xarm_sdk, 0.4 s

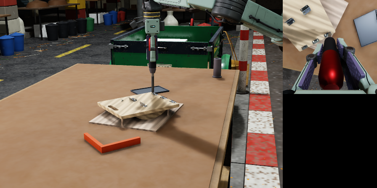R 762 42 196, -1 0 -100, 30 -95 0, 29. Base. Camera 386 1511 483, 27 -92 -28, -96 -27 -2
arm.set_servo_cartesian([762.5, 42.4, 196.2, -179.9, 0.4, 17.7])
arm.set_gripper_position(208)
base.move(0.0, 0.0, 0.0)

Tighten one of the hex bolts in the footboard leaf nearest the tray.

arm.set_servo_cartesian([762.6, 42.3, 194.8, -180.0, 0.4, 17.7])
arm.set_gripper_position(104)
